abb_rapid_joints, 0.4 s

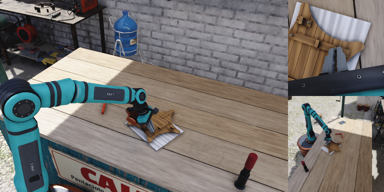R joints 26 2 116 -28 51 -106, 588 -350 807, 4 -42 -91, -100 -10 0, 6. Base. Camera -267 -667 1732, 73 32 -61, 41 -91 2
MoveAbsJ [26.3,2.4,115.9,-27.8,50.9,-106.2], vmax, fine, tool0;
g_MoveTo 6.1;
Set_base [0.0,0.0,0.0];

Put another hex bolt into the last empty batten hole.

MoveAbsJ [26.3,2.6,116.0,-27.9,50.5,-106.1], vmax, fine, tool0;
g_MoveTo 0.1;
